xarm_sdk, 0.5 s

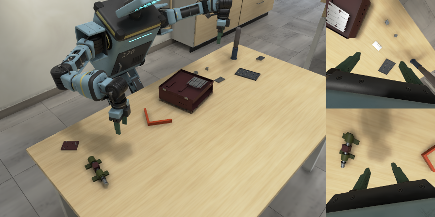R 557 -447 919, 1 -1 -100, -48 88 -1, 60. L 450 388 1046, 0 0 -100, -50 87 0, 110. Base. Camera 1365 -964 1768, -57 54 -62, 69 72 0
right.set_servo_cartesian([556.7, -446.9, 919.3, -179.4, 0.1, -151.1])
right.set_gripper_position(462)
left.set_servo_cartesian([449.8, 388.4, 1045.6, -180.0, -0.2, -150.0])
left.set_gripper_position(850)
base.move(0.0, 0.0, 0.0)

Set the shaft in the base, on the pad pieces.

right.set_servo_cartesian([563.0, -550.1, 868.8, -179.2, 0.2, -175.5])
left.set_servo_cartesian([449.9, 388.2, 1045.6, -180.0, -0.2, -150.0])
